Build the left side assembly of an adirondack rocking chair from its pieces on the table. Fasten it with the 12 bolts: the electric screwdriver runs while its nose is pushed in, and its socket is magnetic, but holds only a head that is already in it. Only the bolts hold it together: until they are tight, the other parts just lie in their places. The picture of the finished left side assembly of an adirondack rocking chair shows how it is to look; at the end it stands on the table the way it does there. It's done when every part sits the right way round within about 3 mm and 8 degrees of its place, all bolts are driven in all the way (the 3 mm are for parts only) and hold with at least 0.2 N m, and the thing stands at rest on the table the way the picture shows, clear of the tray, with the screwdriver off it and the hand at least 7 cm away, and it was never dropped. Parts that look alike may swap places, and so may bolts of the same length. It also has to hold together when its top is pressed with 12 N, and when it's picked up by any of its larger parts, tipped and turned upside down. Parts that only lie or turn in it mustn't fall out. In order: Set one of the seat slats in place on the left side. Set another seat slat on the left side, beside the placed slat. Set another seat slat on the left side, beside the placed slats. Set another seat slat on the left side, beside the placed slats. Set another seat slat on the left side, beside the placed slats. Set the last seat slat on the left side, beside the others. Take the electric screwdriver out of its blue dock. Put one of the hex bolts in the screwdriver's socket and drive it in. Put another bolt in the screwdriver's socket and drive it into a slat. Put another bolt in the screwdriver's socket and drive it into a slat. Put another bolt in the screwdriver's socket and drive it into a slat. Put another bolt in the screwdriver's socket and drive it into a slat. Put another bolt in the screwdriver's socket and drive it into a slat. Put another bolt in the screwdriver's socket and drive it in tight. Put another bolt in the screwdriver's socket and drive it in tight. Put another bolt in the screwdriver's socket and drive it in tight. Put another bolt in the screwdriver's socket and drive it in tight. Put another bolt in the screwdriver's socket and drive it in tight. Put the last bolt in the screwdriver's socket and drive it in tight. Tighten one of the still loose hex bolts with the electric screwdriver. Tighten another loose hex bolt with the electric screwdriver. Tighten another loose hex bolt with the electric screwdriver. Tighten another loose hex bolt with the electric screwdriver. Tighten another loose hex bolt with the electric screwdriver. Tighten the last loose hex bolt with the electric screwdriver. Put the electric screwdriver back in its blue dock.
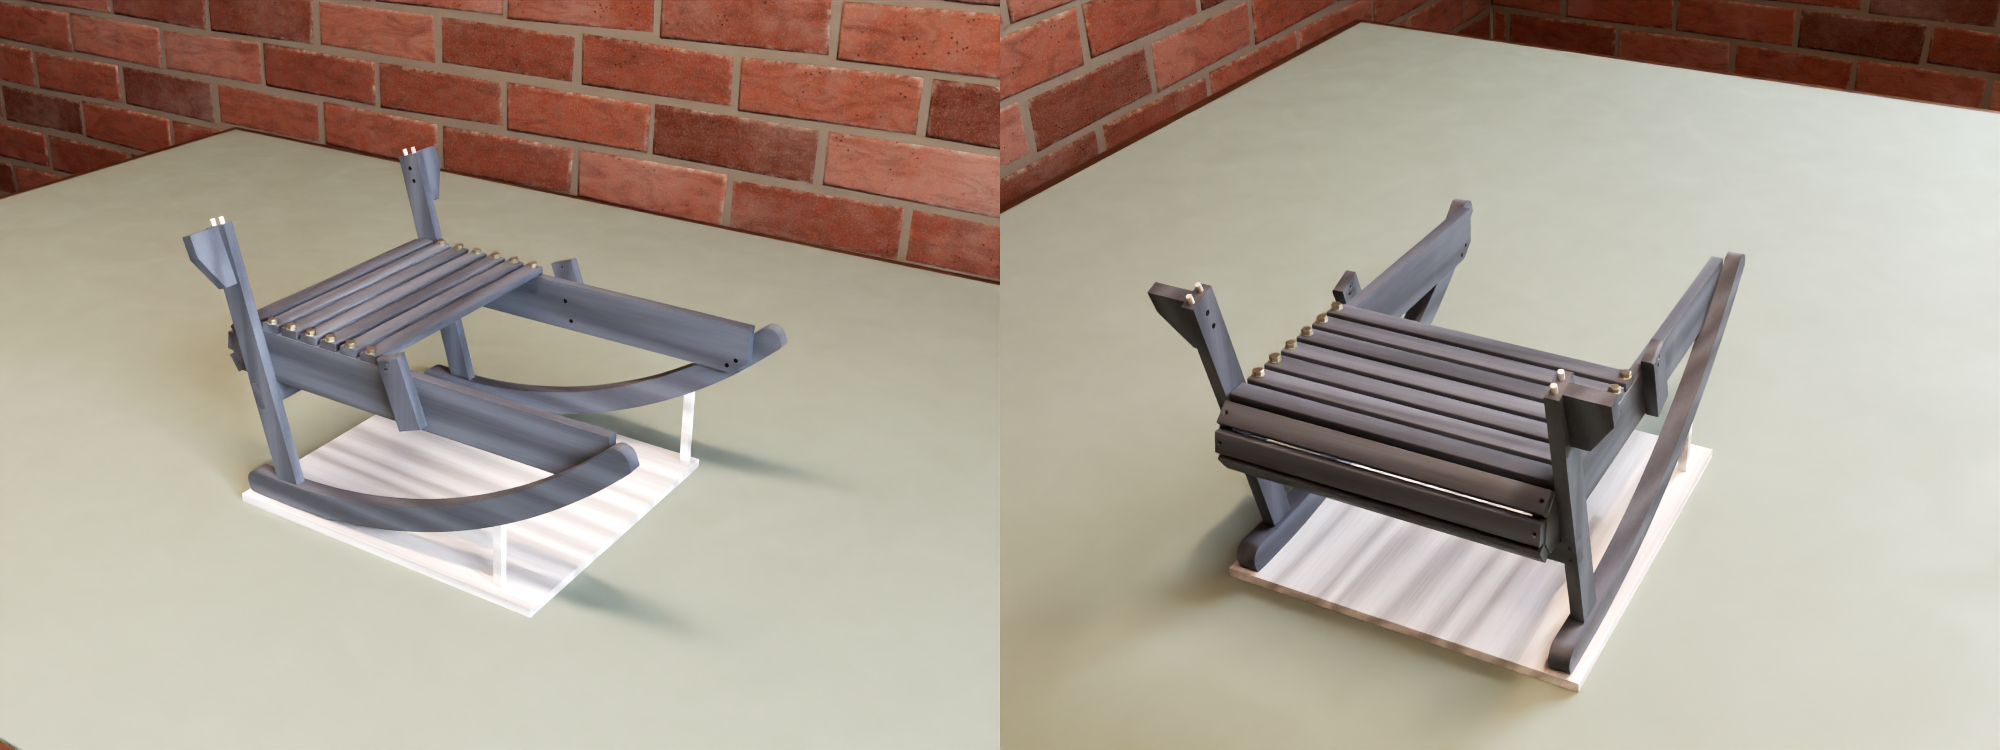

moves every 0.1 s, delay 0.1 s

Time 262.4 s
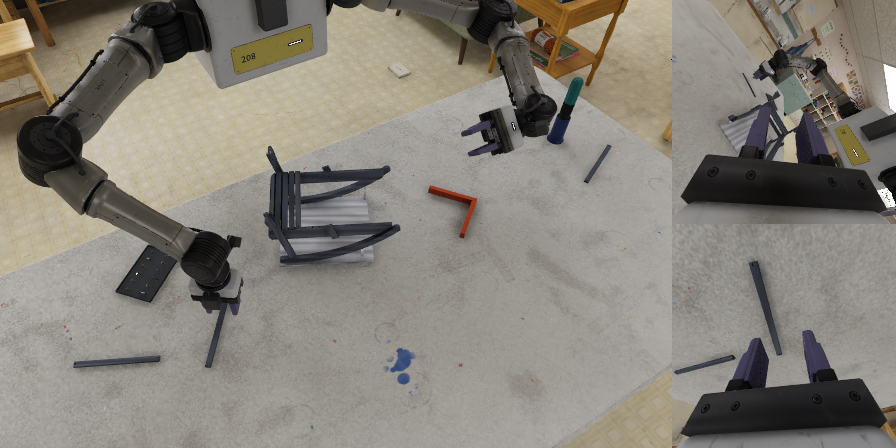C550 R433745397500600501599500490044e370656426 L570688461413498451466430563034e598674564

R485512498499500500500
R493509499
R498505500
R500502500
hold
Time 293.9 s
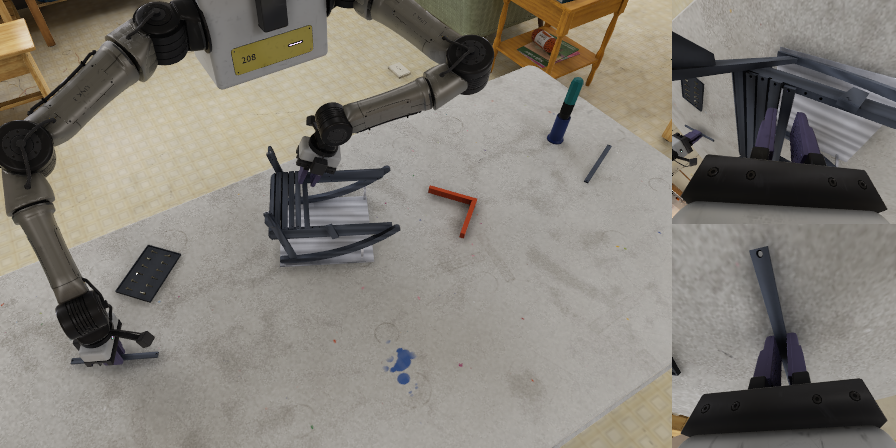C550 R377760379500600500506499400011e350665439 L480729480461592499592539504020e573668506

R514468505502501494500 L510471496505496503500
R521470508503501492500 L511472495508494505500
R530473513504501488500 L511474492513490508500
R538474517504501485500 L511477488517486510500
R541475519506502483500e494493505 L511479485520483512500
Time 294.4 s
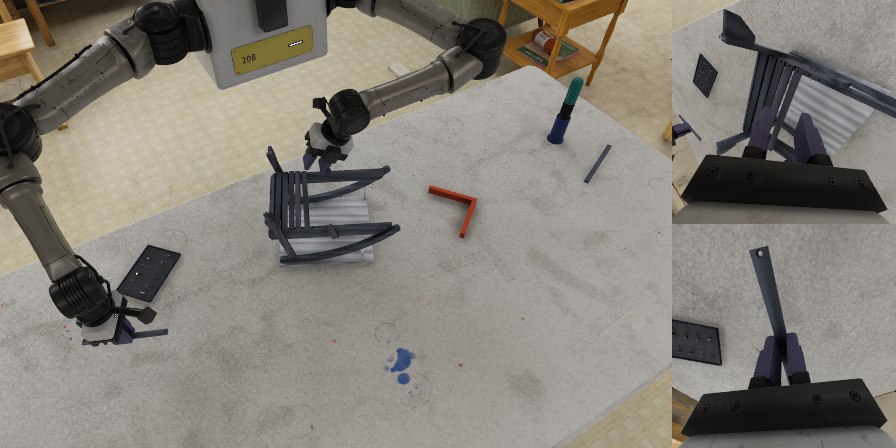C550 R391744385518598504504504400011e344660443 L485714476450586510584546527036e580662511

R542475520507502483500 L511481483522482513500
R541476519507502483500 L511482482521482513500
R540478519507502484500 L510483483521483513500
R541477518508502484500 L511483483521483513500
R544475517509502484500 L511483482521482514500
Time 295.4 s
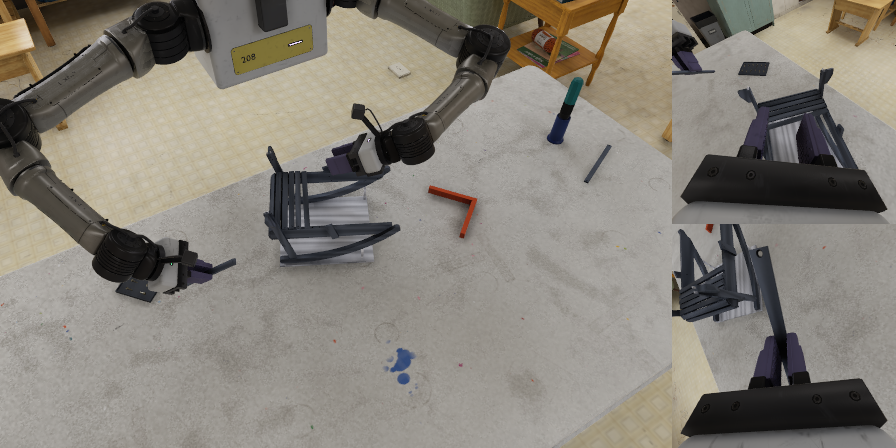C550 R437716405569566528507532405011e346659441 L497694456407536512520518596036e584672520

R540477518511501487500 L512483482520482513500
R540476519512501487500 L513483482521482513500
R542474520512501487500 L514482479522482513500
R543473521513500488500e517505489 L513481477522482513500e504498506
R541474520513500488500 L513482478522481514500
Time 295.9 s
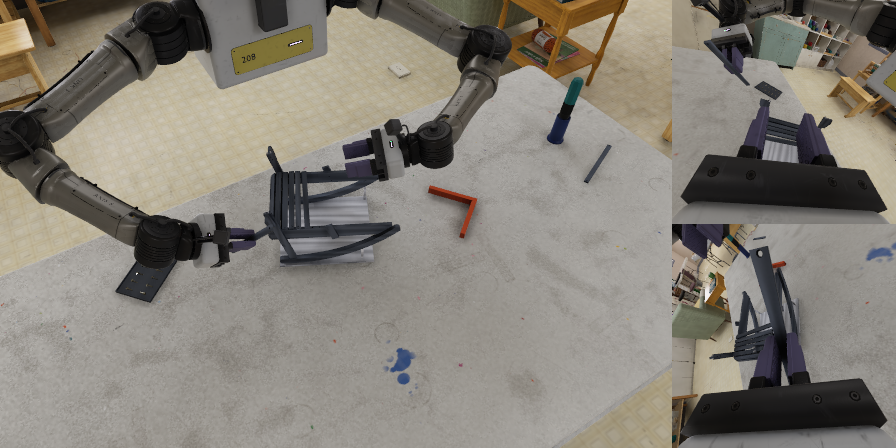C550 R458704415582543538515548413011e351662437 L504685446401514492489482598036e585674523

R539474519513500489500 L514483479521482513500
R536475519513499490500 L513484481520483513500
R536475518513499490500 L510484480519483512500
R537475516514499490500e524511490 L506486480518485511500
R533479514512499492500 L502488482514488508500
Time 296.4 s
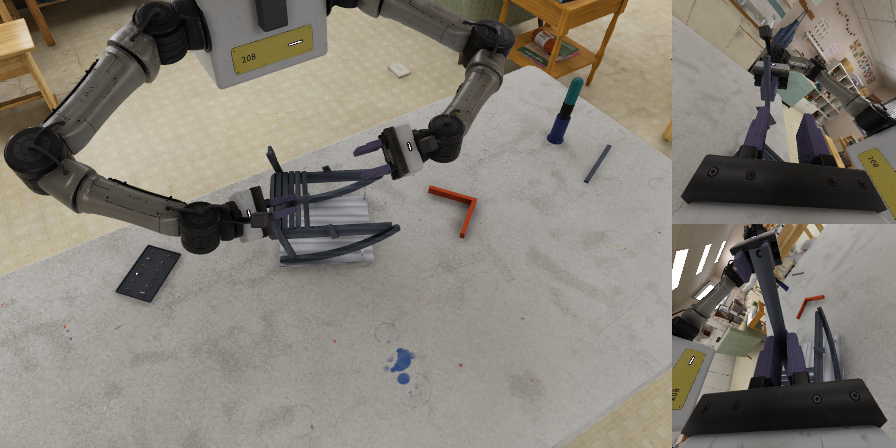C550 R481688426587512547528565430011e365668430 L510675434408499460469439573036e588671526

R526483511509499494500 L499492485510491506500
R518488508507499496500 L496496490506495504500
R512493506505500497500 L494498494502498502500
R506496503 L495499496
L498500499500499500500
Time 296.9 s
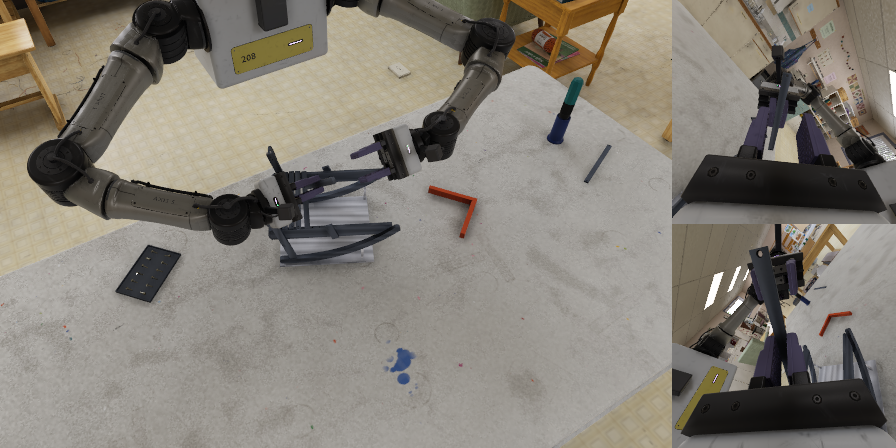C550 R491682430587500548534571438011e372672428 L509673428412498452467429563036e586670523

R500500500
hold
hold
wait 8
L499500499
L497500499
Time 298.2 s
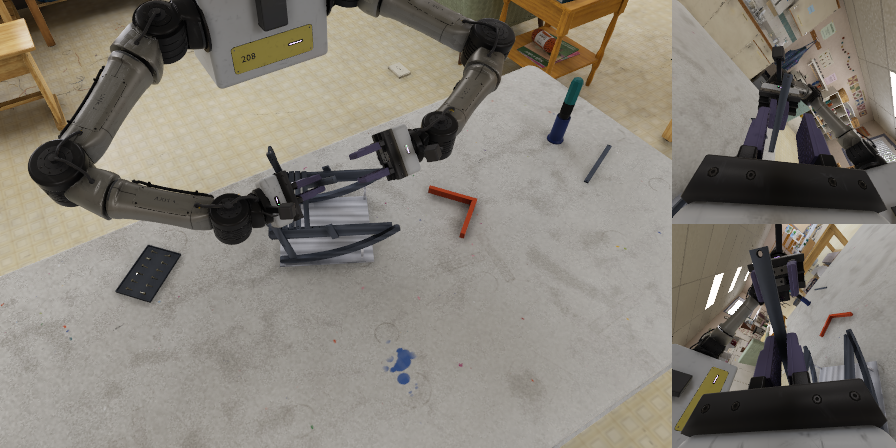C550 R491683430587501548534570438011e372672428 L509673428413498451467429563036e587670523

L494500497
L489501494
L484501491499500499500
L481501490
L482500490
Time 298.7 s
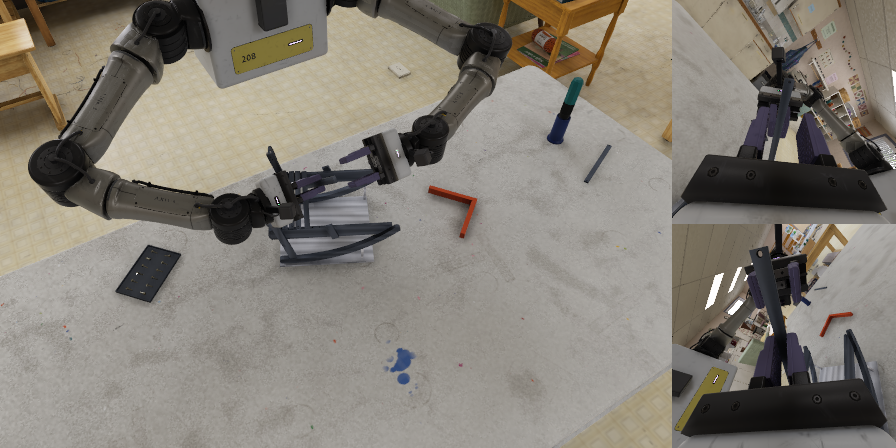C550 R491682430587501548534570438011e372672428 L502673425413498451466430563036e583671518

L485500492
L489500494
L492501495
L494501497
L496500498
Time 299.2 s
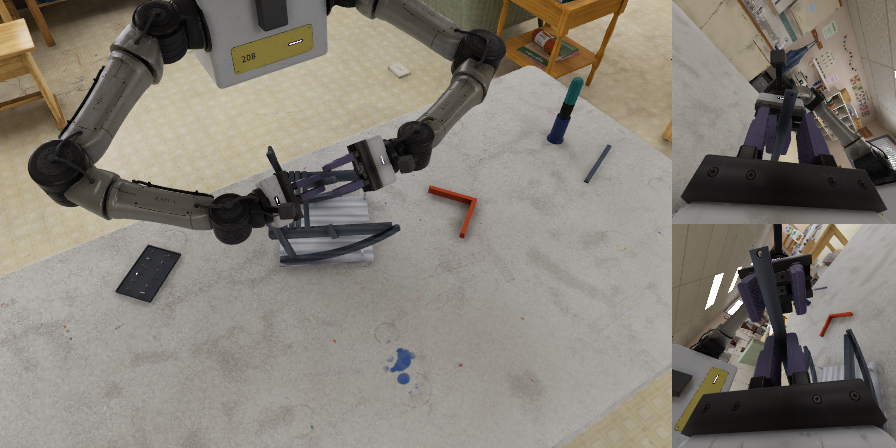C550 R491683430587501548534570438011e372672428 L496674421413498451466430563036e579671513

L497500498
hold
hold
L501500500500500500464
hold
hold
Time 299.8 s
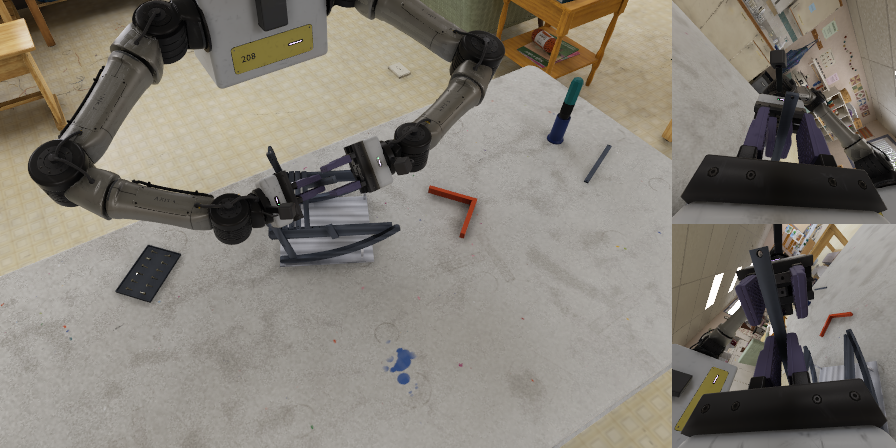C550 R491683430587501548534570438011e372672428 L495674421413498451466430563036e579671513

hold
hold
hold
hold
hold
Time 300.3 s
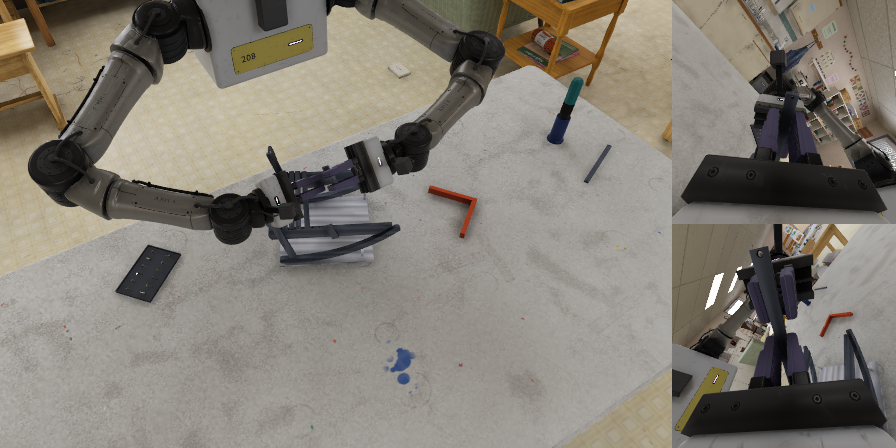C550 R491683430588501548534571438011e372672428 L495673421413498451466430563012e579671513

hold
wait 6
R500499500500499499523
hold
R500499500500500500500
hold
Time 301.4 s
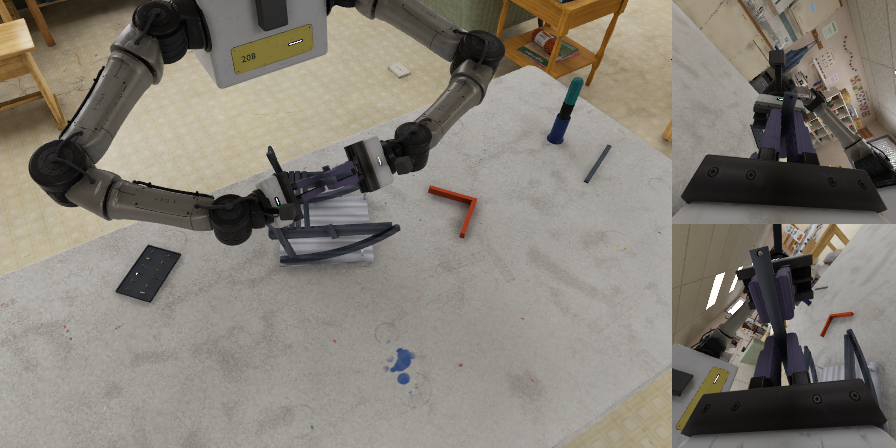C550 R491682430587500549535571438016e372672428 L495673421413498451466430563011e579671513

hold
R500501500
hold
hold
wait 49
R497500499 L503500502
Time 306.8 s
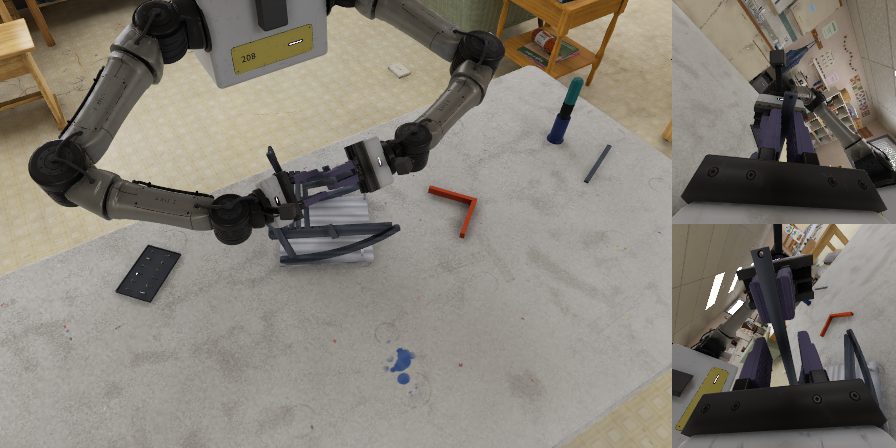C550 R491683430587500549534571438034e372672428 L495674421413498451466430563011e579671513

R494499497 L507500504
R490501496501501500500 L513502508e509497509
R488503497502503500466 L518503511
R489506503505506501500 L528504516
R492509509509508502500e484503509 L536505520
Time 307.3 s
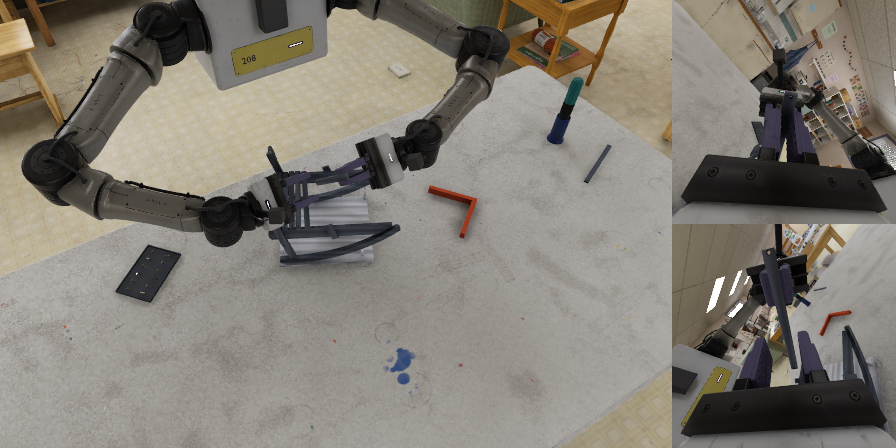C550 R486684429590499544531573439034e367673430 L504675426413498451466430563011e584671520

R499514517513512503500 L540507522
R507516525516516506500 L540508521
R510517527518517510500 L540508521
R510516525519516512500 L539507521
R509517523518516516500 L538507521
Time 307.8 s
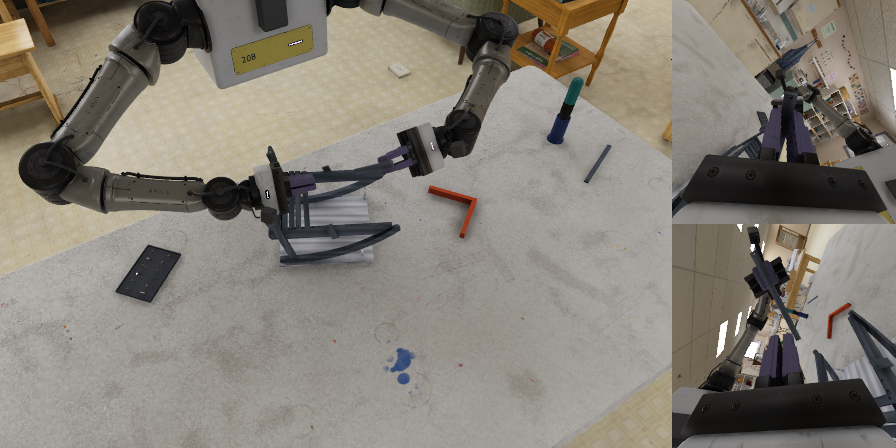C550 R489692441598503518505591460000e362680435 L526679438413498451466430563011e593672537

R508517521518515520500 L538508520
R507515519516513522500 L539509520e508498526
R506515517514511524500e522481483 L539508520
R505515516512509527500 L538508521
R503515517510507530500 L538508522
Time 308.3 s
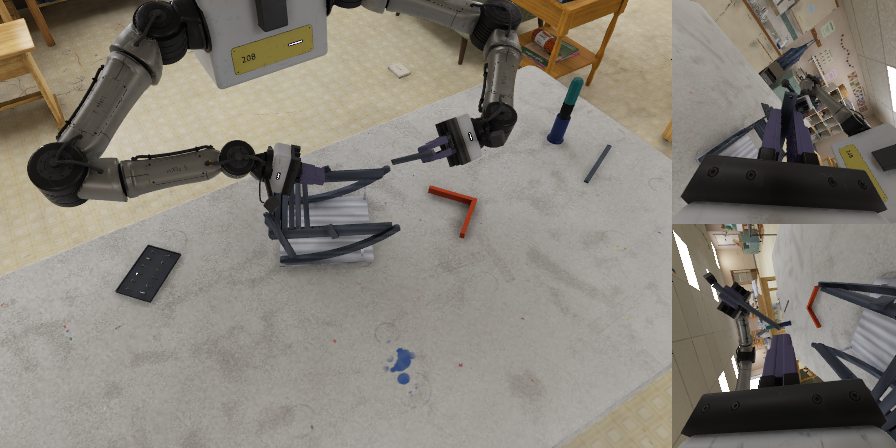C550 R492700451593536501464593489000e369675430 L545683448413498451466430563011e597672550

R502514516508505531500 L539508522
R502513516506503530500 L539509521
R501512515504502531500 L534509518e502496515
R500511515503501532500 L526507515
R500510513501499532500 L518505510
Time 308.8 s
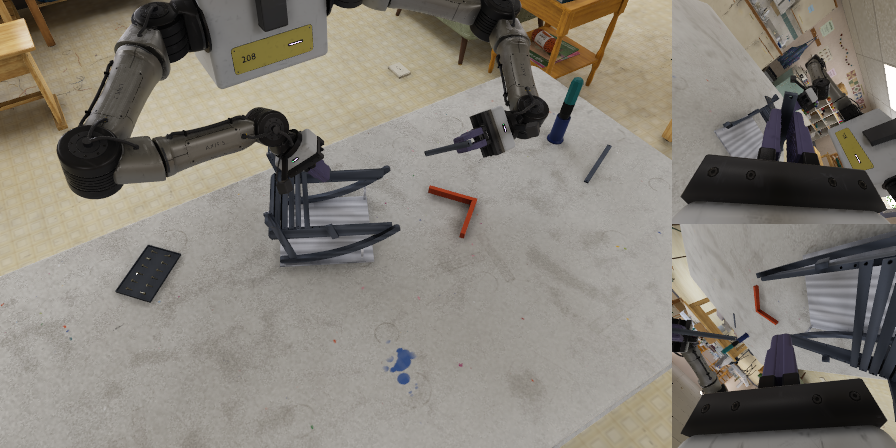C550 R494707460553584502416553504000e398655420 L566687460413498451466431564011e599671562

R500509513500498531500 L511503506
R498509512499497530500 L505501502
R497510511498496529500
R495514509497496525500
R494518507498497520500
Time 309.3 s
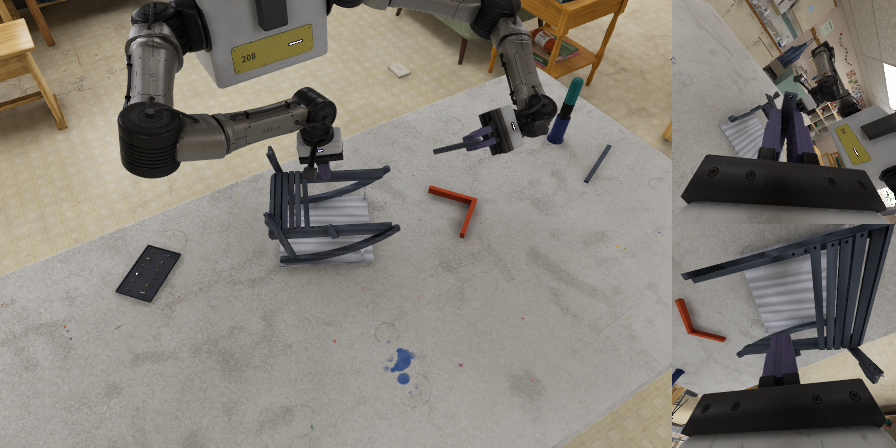C550 R493713466506600501400506499000e421646421 L569688461413498451466431564011e599671563

R492521505498498514500
R492521504499499508500
R493517502500499504500
R495511500
R498506499
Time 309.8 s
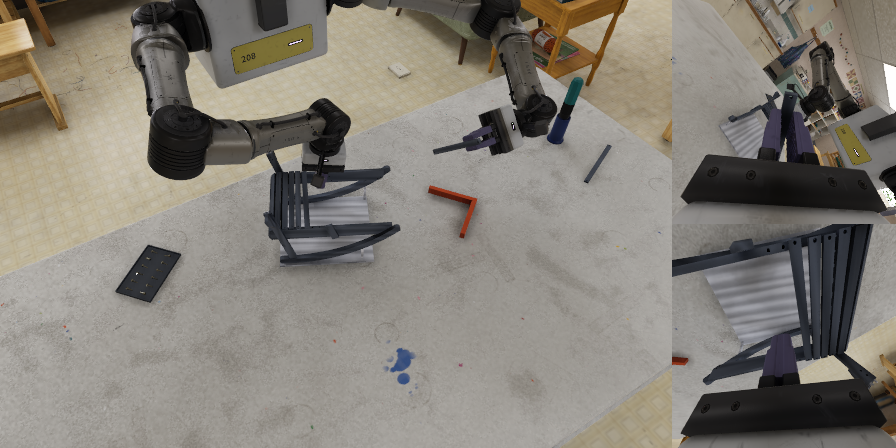C550 R488724468487599499401487496000e432650423 L569688461413498451466431563011e599671563

hold
R500500500
hold
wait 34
R499503500
R498507500
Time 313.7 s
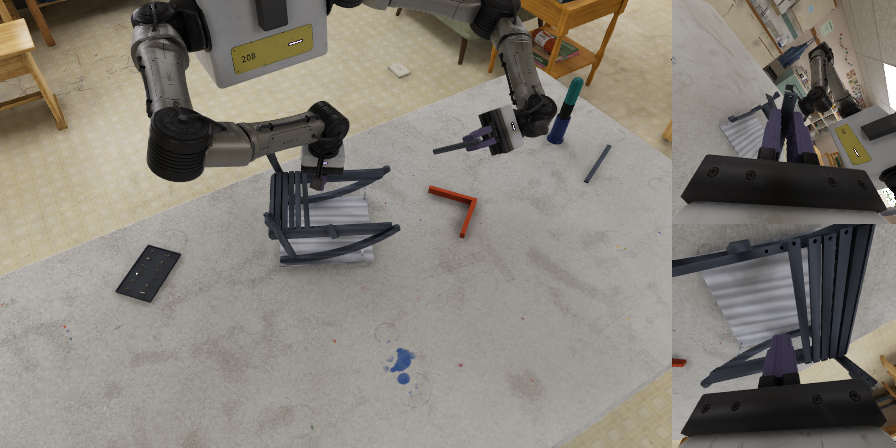C550 R488725468487599499401487496000e431651423 L569688461413498451466431563011e599671563

R497511500
R496515500
R496517500500501500500
R496516499
R497514499
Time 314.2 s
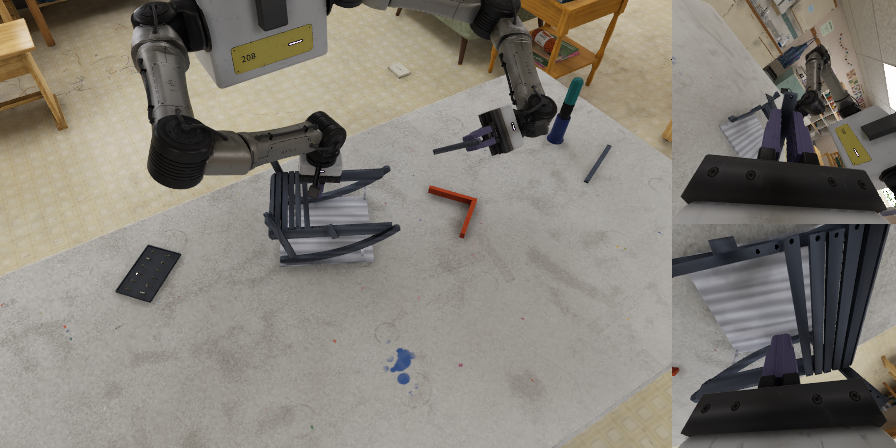C550 R486732468487599499401487497000e430656423 L569688461413498451466431563011e599671563

R498512500
R499508500
R498504500
R497502500
R496501500
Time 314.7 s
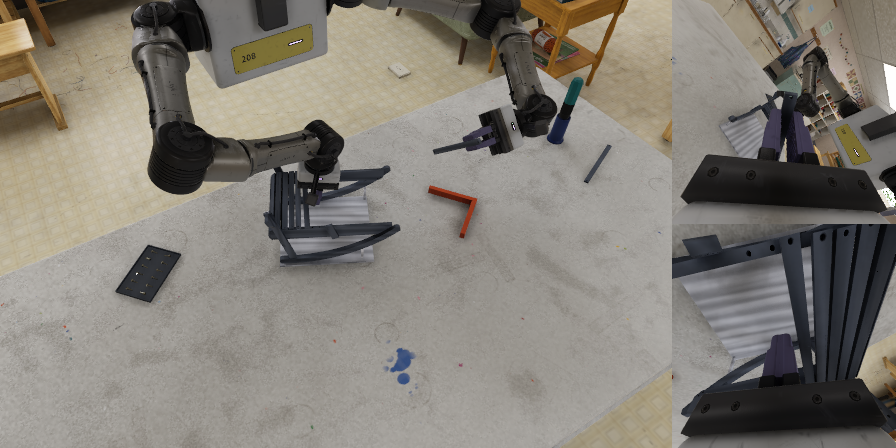C550 R485736468487599499401487496000e430659423 L569688461413498451466431563011e599671563

R497500500
R497500500
R497500499
R497500499
hold
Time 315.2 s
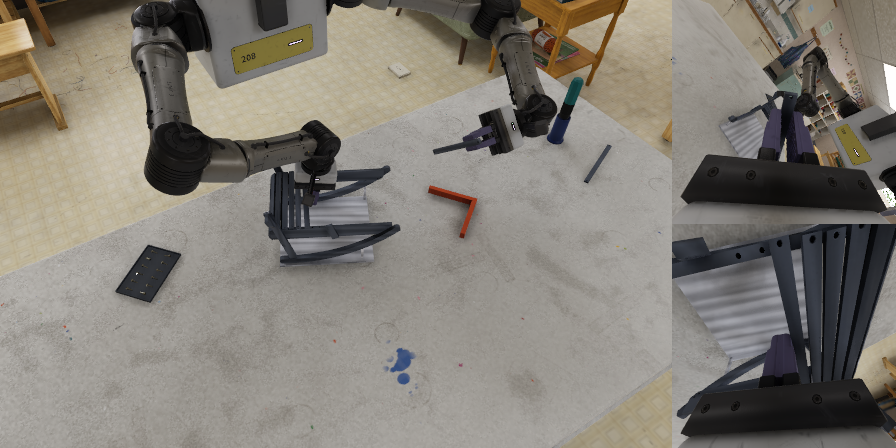C550 R483736468487599499401487496000e429659423 L569688461413498451466431563011e599671563

hold
hold
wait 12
L497501501499502498500
R501499500 L494502502497504496500
R503494500 L489503503496506494500
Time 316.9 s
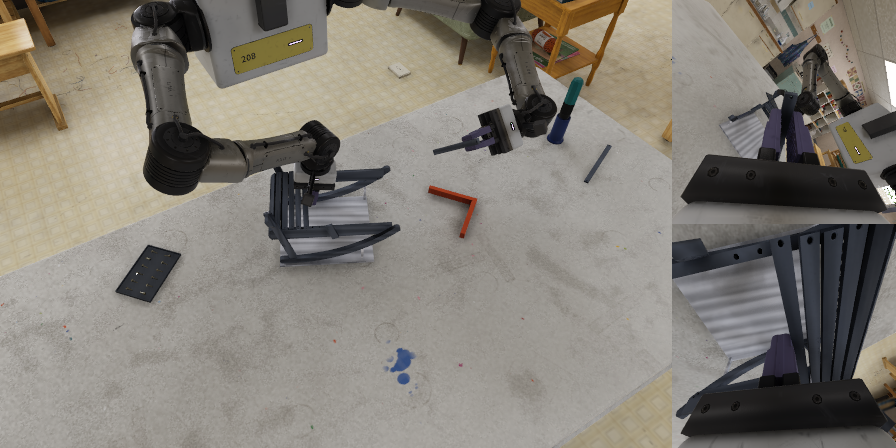C550 R483736468487599499401487496000e428659423 L568689462411500454466433566011e599671563

R506488499 L484505505494509491500
R507482496 L476507507490513486500
R508477491 L469509508488517482500
R505475483e493480498 L467511509486519481500
R503476475500500499500 L467512509484520481500
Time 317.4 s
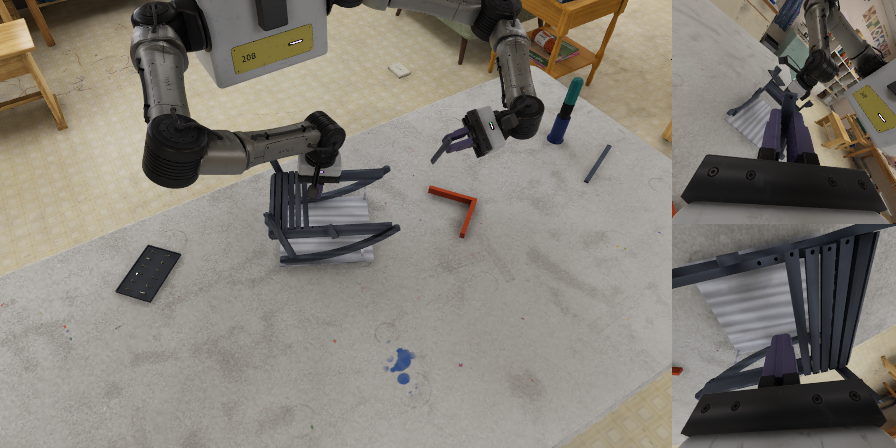C550 R487726464487599499401487496000e428652422 L554693466405518476471457585011e598669557

R499480465 L468511509483521482500
R495486457500500499500 L470512508484520484500
R492486452499500499500 L470510508483520484500
R489488451499500499500 L470510508482520485500
R486487452500500498500 L469510508482521485500
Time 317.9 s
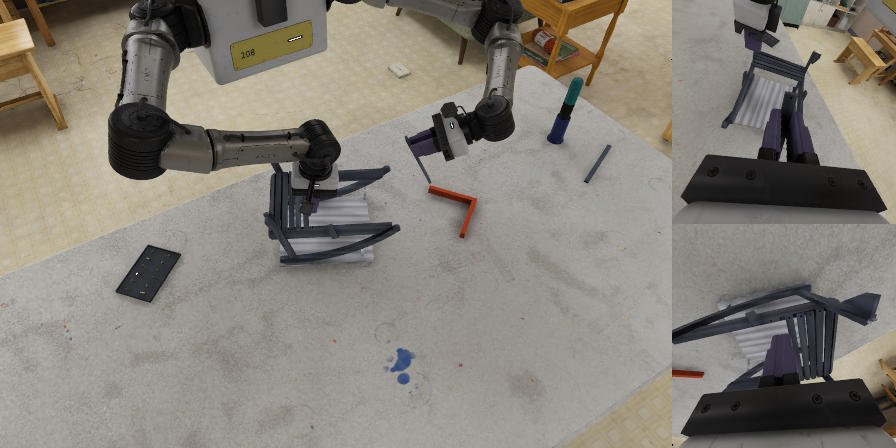C550 R484717440489599498401489496000e414645420 L537699470410544502499494600011e597668549

R482487452 L469510508481522486500
R479487453499500499500 L471509507481522487500
R477486455499500499500 L473509507481521488500e498496482
R474486457500500498500e470492503 L473509507481521489500
R472486459 L471508508480522489500
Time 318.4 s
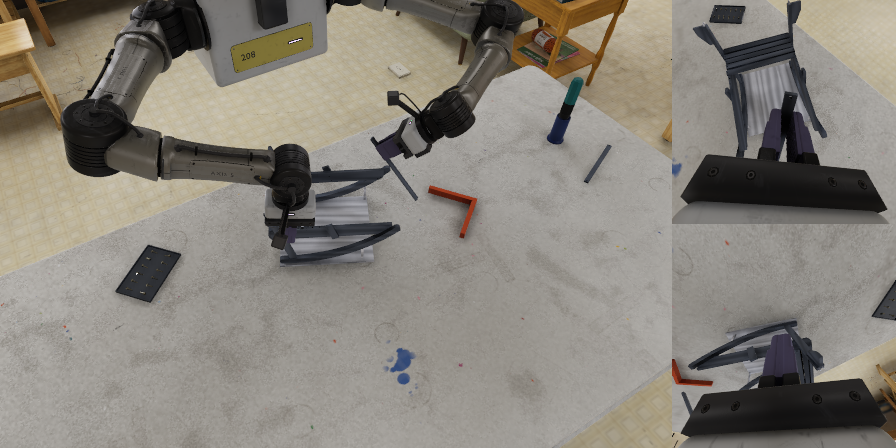C550 R471710415491600499400491496000e396642420 L521705475428568515541524588011e595667539

R475486464500500499500 L469508507479523489500
R478491473500500499500 L469510506479524490500
R485494482500500499500 L471508506480524491500
R491496488 L473508505481522491500
R496498493 L474508504481521492500
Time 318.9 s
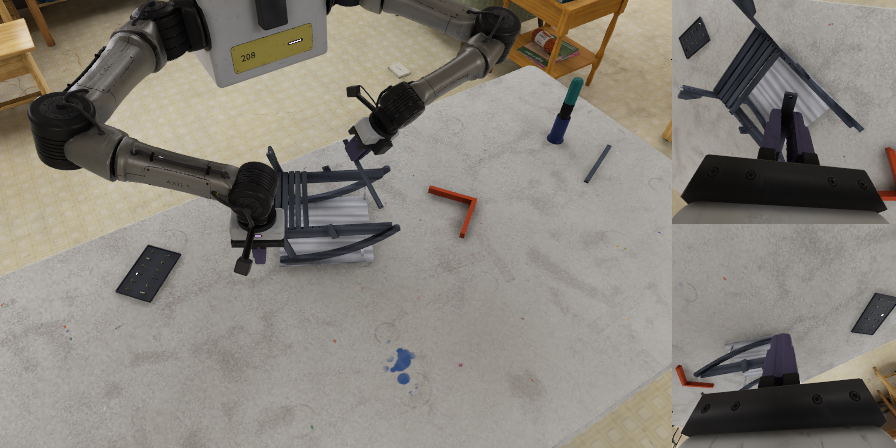C550 R461705401493600499400493496000e387641422 L505709478449585511578540548011e590666528

L473509505481522493500
L472514504483520494500e487502477
Re500498501 L473519503486516495500
L478519502490511496500
L483517501494507498500
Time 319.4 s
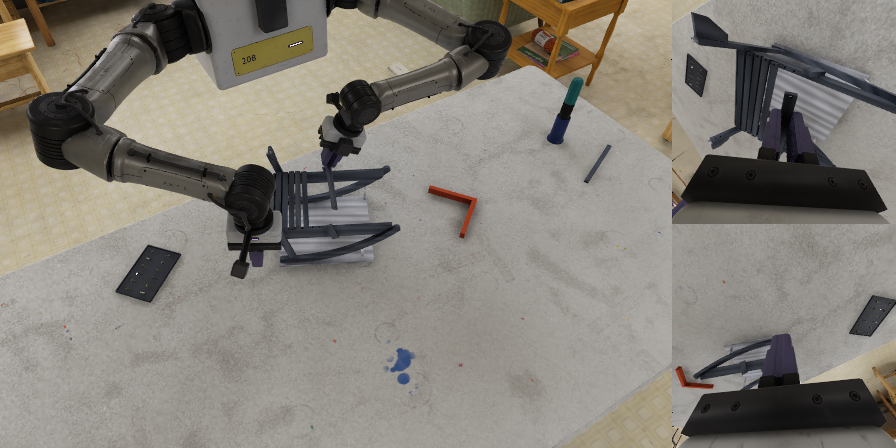C550 R461704401493600499400493496000e387640422 L490718480461592500592539507011e582669516

L488515500
L492511500
L496507501500500500500
hold
hold
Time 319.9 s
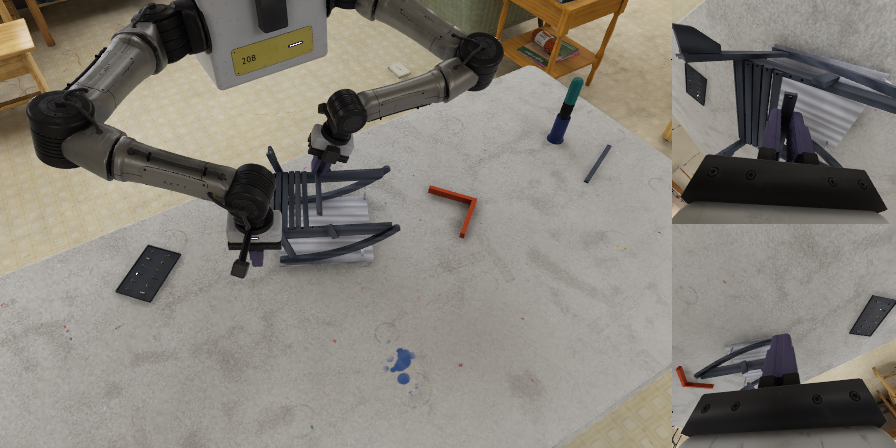C550 R461704401493600499400493496000e387640422 L486723481461592500592539504011e579673513

hold
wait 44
L499502500
L498504500
L495508500
L494511500
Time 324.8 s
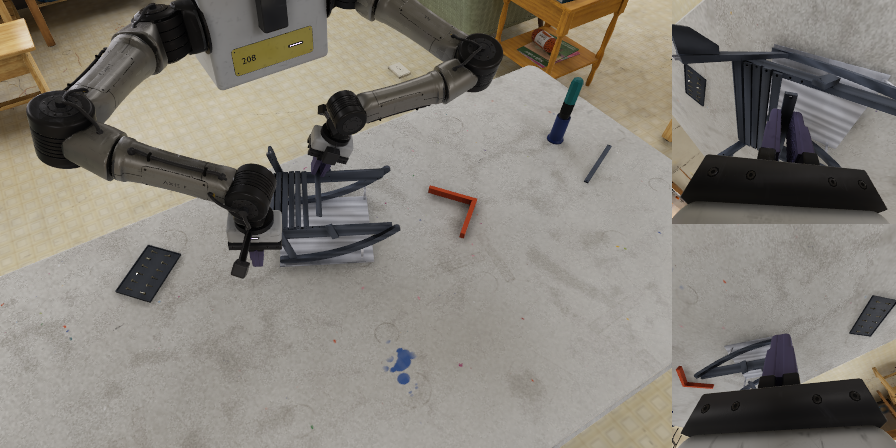C550 R461704401493600499400493496000e387640422 L486725481462592500592538504011e578674513

L493513500
L492514499
L493513500
L496510500
L499507500
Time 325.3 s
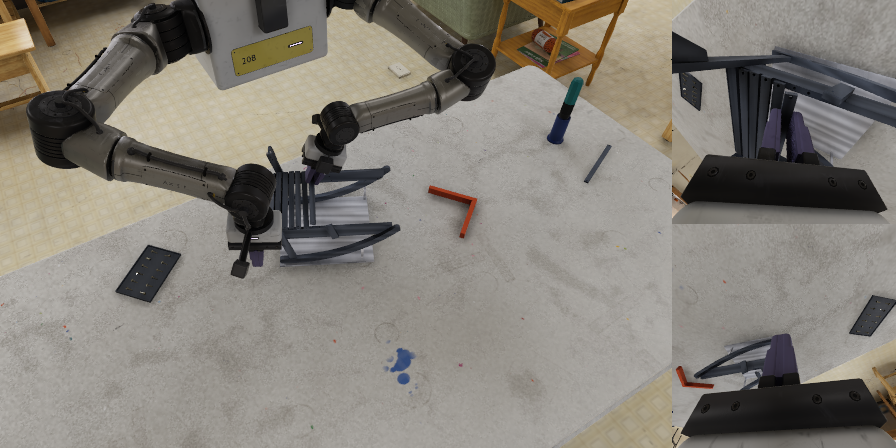C550 R461704401493600499400493496000e387640422 L482732480461592500592539504011e575679511

L500506500
L500505500
L499503501
L500502500
L500502500
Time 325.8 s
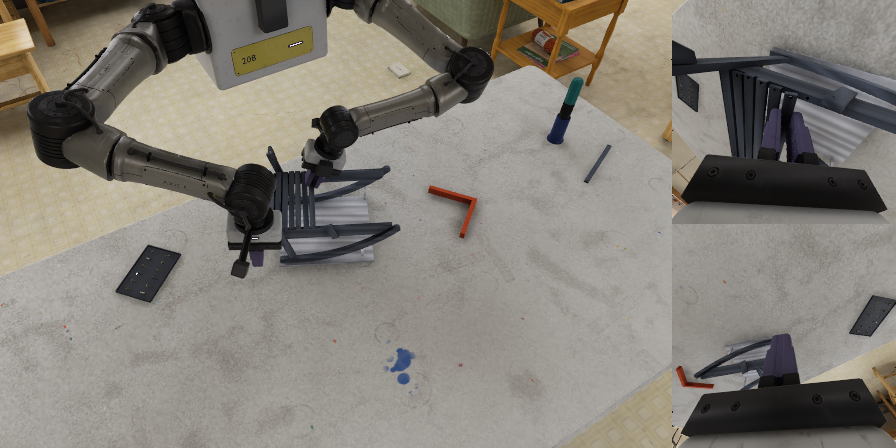C550 R461704401493600499400493496000e387640422 L482734480461592500592539504011e575680512

hold
L500502500499500500514
L500502500499500500509
hold
hold
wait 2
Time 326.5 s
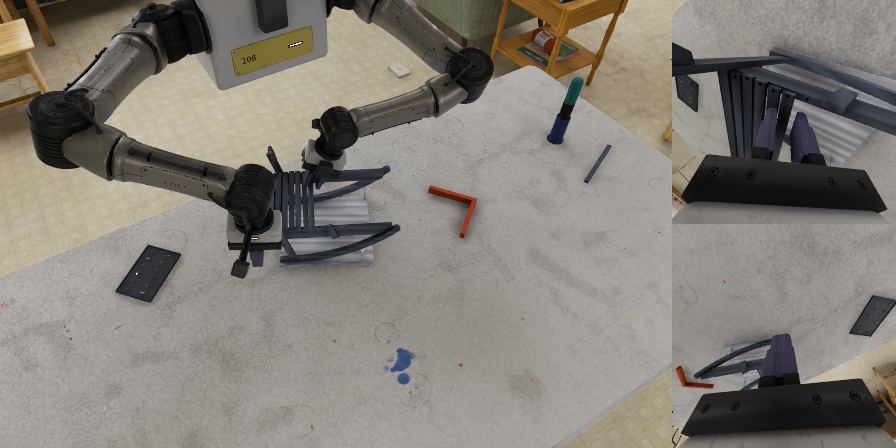C550 R461704401493600499400493496000e387640422 L482734480461592499592539504020e575681512

R500500500
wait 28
L500498500
L501496500
L503492500
L505487500
L508480497500498501500
